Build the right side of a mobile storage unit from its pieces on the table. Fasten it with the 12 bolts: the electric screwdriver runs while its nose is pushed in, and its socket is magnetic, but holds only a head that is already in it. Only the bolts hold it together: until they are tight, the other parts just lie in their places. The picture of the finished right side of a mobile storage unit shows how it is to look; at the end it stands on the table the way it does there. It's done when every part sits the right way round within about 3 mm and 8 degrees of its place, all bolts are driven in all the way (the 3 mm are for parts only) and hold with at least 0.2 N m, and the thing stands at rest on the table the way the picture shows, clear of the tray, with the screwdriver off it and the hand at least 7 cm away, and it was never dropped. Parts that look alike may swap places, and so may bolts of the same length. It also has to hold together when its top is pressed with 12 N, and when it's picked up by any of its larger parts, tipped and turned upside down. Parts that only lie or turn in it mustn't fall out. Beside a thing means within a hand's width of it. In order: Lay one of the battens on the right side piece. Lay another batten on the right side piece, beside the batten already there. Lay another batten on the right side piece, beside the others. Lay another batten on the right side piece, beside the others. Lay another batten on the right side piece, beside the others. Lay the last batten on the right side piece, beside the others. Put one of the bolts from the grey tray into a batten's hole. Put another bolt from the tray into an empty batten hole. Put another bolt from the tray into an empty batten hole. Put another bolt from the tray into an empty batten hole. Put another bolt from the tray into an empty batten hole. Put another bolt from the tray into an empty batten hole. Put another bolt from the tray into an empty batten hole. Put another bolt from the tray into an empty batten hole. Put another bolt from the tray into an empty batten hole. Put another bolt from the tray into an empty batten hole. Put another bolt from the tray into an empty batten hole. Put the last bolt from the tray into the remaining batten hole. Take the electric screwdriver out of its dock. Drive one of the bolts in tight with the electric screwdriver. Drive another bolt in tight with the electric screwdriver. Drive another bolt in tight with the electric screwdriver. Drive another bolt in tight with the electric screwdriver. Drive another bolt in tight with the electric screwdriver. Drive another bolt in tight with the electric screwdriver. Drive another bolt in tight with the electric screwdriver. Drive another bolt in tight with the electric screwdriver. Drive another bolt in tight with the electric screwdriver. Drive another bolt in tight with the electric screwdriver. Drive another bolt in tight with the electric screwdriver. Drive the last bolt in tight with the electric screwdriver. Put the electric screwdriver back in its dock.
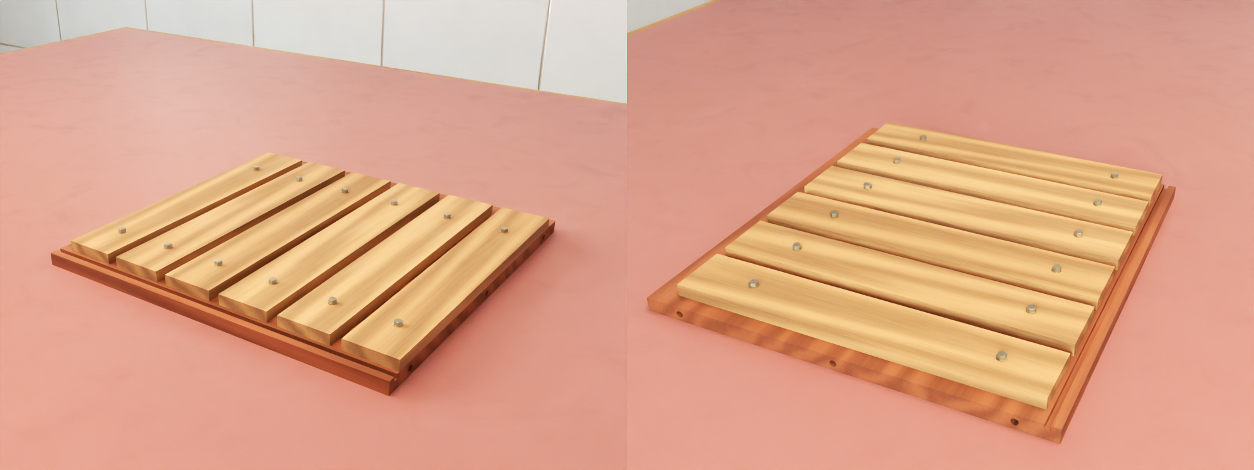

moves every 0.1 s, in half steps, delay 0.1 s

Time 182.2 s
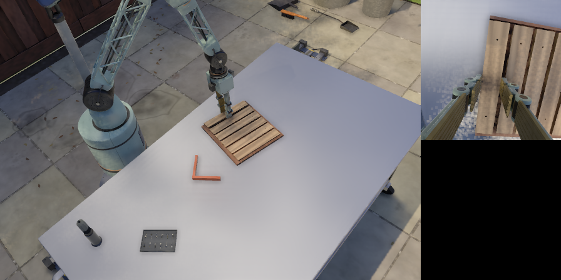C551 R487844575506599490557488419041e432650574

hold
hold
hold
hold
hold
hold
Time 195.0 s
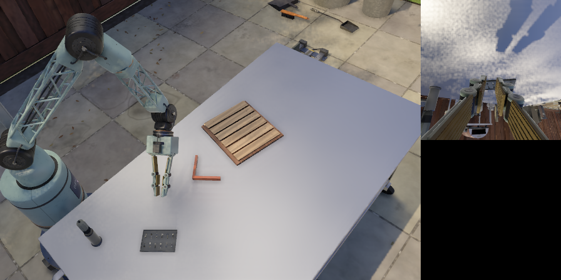C551 R410835450489561421597490479022e378670508

R501522452471478517500
R499528459475480513500
R499520475482486509500
R500510492
hold
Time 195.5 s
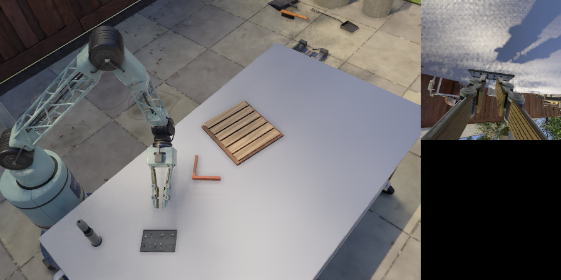C551 R410841439496543410600502497022e390685511

hold
hold
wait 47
R499500498
R502502487
R506506469
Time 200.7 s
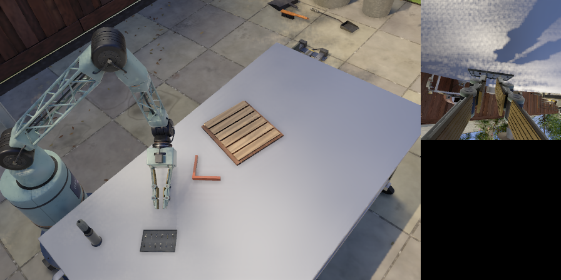C551 R410841439497541409600502498022e391686512

R508510454
R509512445
R508512448499500498500
R505510453
R504506470
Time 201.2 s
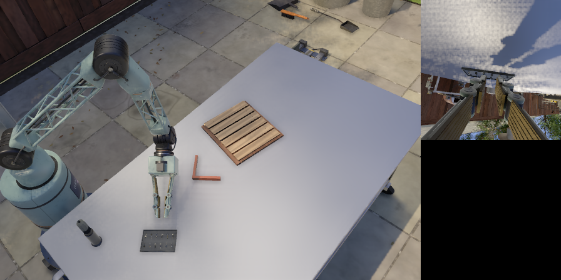C551 R411843428496541409600502497022e394689502

hold
R500500500
R501500502500500500500
R500500500
hold
